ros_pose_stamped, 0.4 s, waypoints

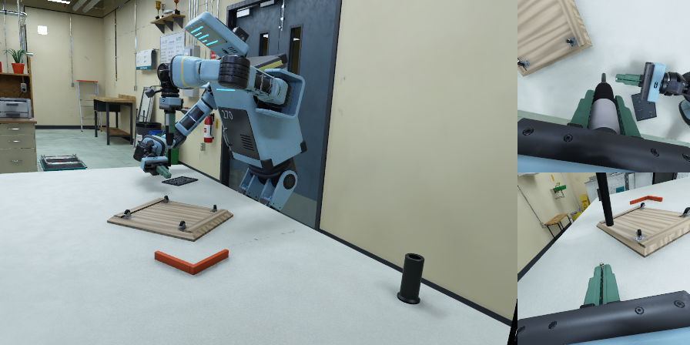R 437 65 75, -20 93 -30, 98 21 0, 2. L 450 120 268, -1 1 -100, 0 -100 -1, 31. Base. Camera 966 1506 419, -55 -81 -20, -83 55 6
right_pose: {position: {x: 0.4372, y: 0.0649, z: 0.0749}, orientation: {x: -0.507, y: -0.628, z: -0.372, w: 0.458}}
right_gripper: {position: 0.0016}
left_pose: {position: {x: 0.4504, y: 0.1200, z: 0.2676}, orientation: {x: -1.000, y: -0.001, z: 0.004, w: 0.004}}
left_gripper: {position: 0.0313}
base: {forward: 0.0000, left: 0.0000, turn_left: 0.000}

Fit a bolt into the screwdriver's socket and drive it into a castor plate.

right_pose: {position: {x: 0.4510, y: 0.0878, z: 0.0791}, orientation: {x: -0.491, y: -0.582, z: -0.420, w: 0.494}}
right_gripper: {position: 0.0003}
left_pose: {position: {x: 0.4575, y: 0.1008, z: 0.2607}, orientation: {x: -1.000, y: -0.002, z: 0.004, w: 0.001}}
left_gripper: {position: 0.0003}
base: {forward: -0.0001, left: 0.0000, turn_left: 0.000}
